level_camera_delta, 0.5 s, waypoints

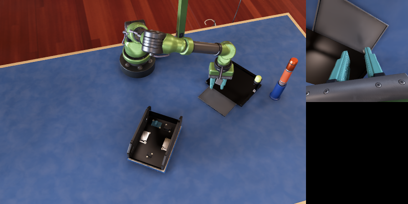R 281 1034 811, 1 100 2, -100 1 10, 34. Camera 1086, 0 82 57, 100 0 0

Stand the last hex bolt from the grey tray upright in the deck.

R484512500498487501504
